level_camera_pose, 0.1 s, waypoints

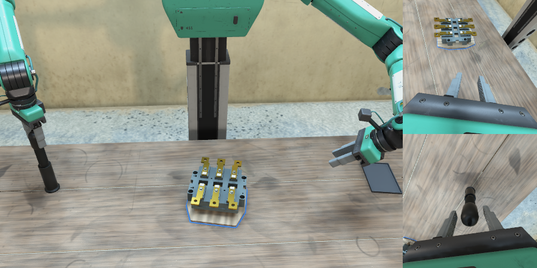R -493 660 868, 0 100 -1, -74 0 67, 58. L 370 654 771, -62 72 32, 45 -1 89, 36. Camera 864, 0 60 80, 100 0 0
R377665467500600499426500567058 L592664443438572532545499589036

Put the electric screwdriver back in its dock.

R377645466499600500426500567058 L593664443438572532545499589036
